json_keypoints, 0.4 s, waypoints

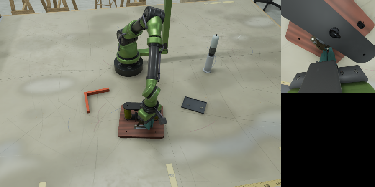R 461 37 796, -2 -2 -100, -57 82 0, 6. Camera 1078 -95 1652, -69 11 -72, 15 99 0
{"arm": {"points": [463.4, 38.6, 915.8, 468.0, 25.8, 795.9, 453.2, 47.3, 795.9]}}

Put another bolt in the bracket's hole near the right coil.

{"arm": {"points": [485.4, 53.5, 909.1, 470.2, 30.6, 791.8, 458.8, 47.1, 791.8]}}
